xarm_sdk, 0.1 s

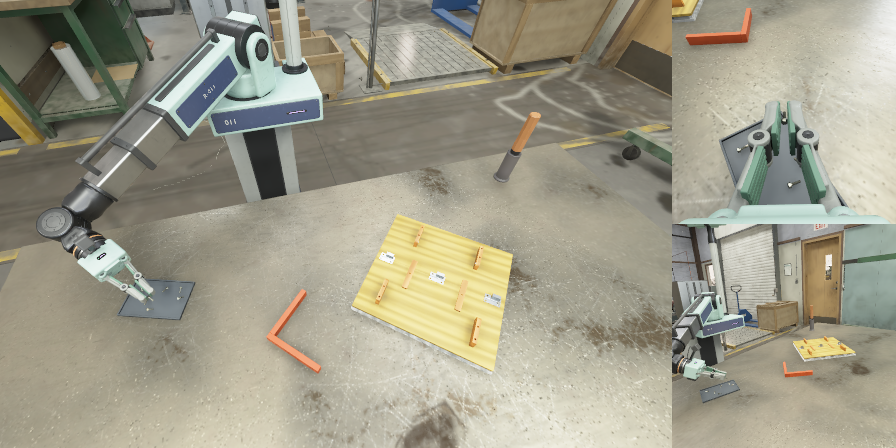R 631 -295 79, 70 62 -36, 67 -75 1, 6. Base. Camera 1029 27 670, -61 16 -77, 26 96 -1
arm.set_servo_cartesian([631.0, -295.5, 78.6, 178.7, -68.6, 42.9])
arm.set_gripper_position(54)
base.move(0.0, 0.0, 0.0)

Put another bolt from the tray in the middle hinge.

arm.set_servo_cartesian([631.1, -295.5, 78.5, 178.5, -68.5, 43.1])
arm.set_gripper_position(30)
base.move(0.0, 3.5, 0.0)
